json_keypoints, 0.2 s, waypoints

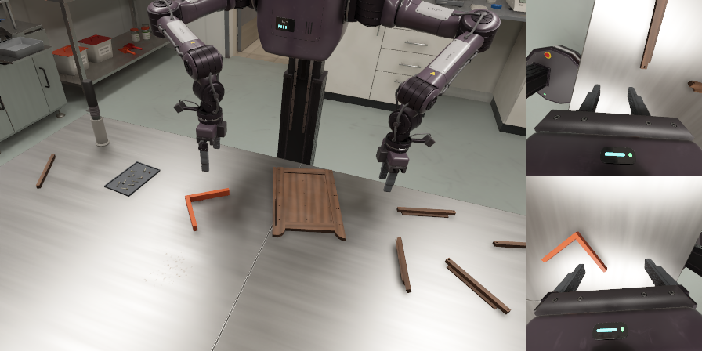R 525 -120 871, 0 -1 -100, -98 -18 0, 110. L 384 383 825, 0 -1 -100, 95 31 0, 50. Base. Camera 1338 304 1490, -76 -24 -60, -33 94 4
{"right": {"points": [525.1, -119.0, 991.1, 588.8, -108.6, 870.9, 460.8, -131.5, 871.4]}, "left": {"points": [384.5, 383.7, 944.8, 417.6, 393.5, 824.6, 351.0, 371.9, 824.9]}, "base": [0.0, 0.0, 0.000]}

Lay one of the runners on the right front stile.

{"right": {"points": [525.3, -119.5, 991.6, 588.7, -108.4, 871.3, 460.8, -131.9, 872.0]}, "left": {"points": [406.6, 496.6, 952.8, 439.4, 507.4, 832.6, 372.8, 485.8, 832.9]}}
